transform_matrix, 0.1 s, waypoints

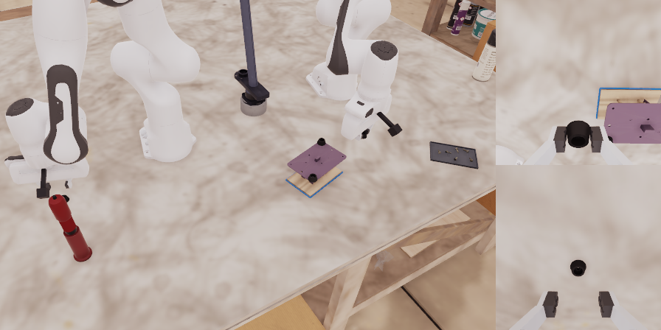R 125 -728 827, 0 0 -100, -34 -94 0, 46. L 432 139 899, 0 0 -100, 26 -97 0, 27. Camera 1107 -634 1705, -63 34 -70, 48 88 0
right matrix: 0.939 -0.344 0.004 0.125 -0.344 -0.939 0.002 -0.728 0.003 -0.004 -1.000 0.827; gripper: 0.046
left matrix: 0.967 0.256 0.000 0.432 0.256 -0.967 0.002 0.139 0.000 -0.002 -1.000 0.899; gripper: 0.027

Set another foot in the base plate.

right matrix: 0.939 -0.345 0.000 0.125 -0.345 -0.939 0.006 -0.728 -0.002 -0.005 -1.000 0.826
left matrix: 0.968 0.252 -0.002 0.431 0.252 -0.968 0.000 0.076 -0.002 -0.001 -1.000 0.879; gripper: 0.014
